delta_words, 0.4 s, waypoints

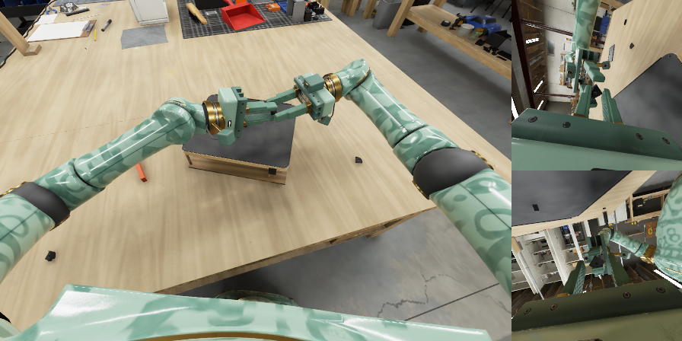R 47 313 378, -93 14 -34, 35 1 -94, 43. L 33 317 373, 91 19 36, -18 98 -6, 20. Base. Camera 1280, 0 84 55, 100 0 0

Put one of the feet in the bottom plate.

R right 19 up 2 away 7 tipaway 0 open 3 L left 4 near 1 tipaway 0 close 2 B500500500
